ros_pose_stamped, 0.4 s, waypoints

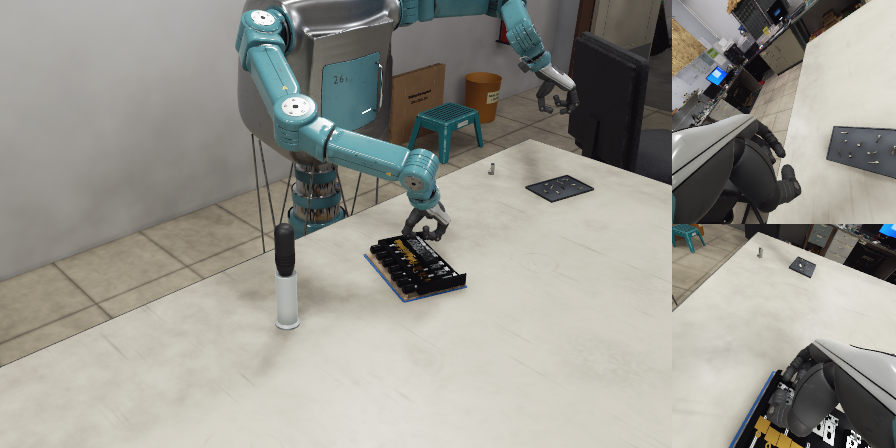R 544 -177 22, -37 -17 -91, 33 90 -30, 7, tips 18 31 107, 18 63 108, 6 44 74. L 502 397 161, 0 0 -100, -76 -64 0, 7, tips 18 -32 106, 18 -63 108, 7 -44 74. Base. Camera 1448 -1246 823, -65 59 -48, 67 74 0
right_pose: {position: {x: 0.5436, y: -0.1765, z: 0.0216}, orientation: {x: -0.192, y: -0.959, z: 0.123, w: 0.166}}
right_gripper: {position: 0.0070}
right_thumb: {thumb_x: 0.0177, thumb_y: 0.0313, thumb_z: 0.1065}
right_index: {index_x: 0.0180, index_y: 0.0630, index_z: 0.1075}
right_middle: {middle_x: 0.0061, middle_y: 0.0436, middle_z: 0.0741}
left_pose: {position: {x: 0.5022, y: 0.3971, z: 0.1614}, orientation: {x: 0.907, y: -0.422, z: 0.000, w: 0.001}}
left_gripper: {position: 0.0065}
left_thumb: {thumb_x: 0.0181, thumb_y: -0.0317, thumb_z: 0.1058}
left_index: {index_x: 0.0180, index_y: -0.0628, index_z: 0.1080}
left_middle: {middle_x: 0.0066, middle_y: -0.0437, middle_z: 0.0741}
base: {forward: 0.0000, left: 0.0000, turn_left: 0.000}

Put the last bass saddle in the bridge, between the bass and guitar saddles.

right_pose: {position: {x: 0.5329, y: -0.2285, z: 0.1622}, orientation: {x: -0.184, y: -0.974, z: 0.078, w: 0.104}}
right_gripper: {position: 0.0067}
right_thumb: {thumb_x: 0.0178, thumb_y: 0.0312, thumb_z: 0.1065}
right_index: {index_x: 0.0180, index_y: 0.0626, index_z: 0.1082}
right_middle: {middle_x: 0.0066, middle_y: 0.0438, middle_z: 0.0742}
left_pose: {position: {x: 0.5021, y: 0.3971, z: 0.1615}, orientation: {x: 0.907, y: -0.421, z: 0.000, w: 0.002}}
left_thumb: {thumb_x: 0.0182, thumb_y: -0.0314, thumb_z: 0.1056}
left_middle: {middle_x: 0.0066, middle_y: -0.0438, middle_z: 0.0736}
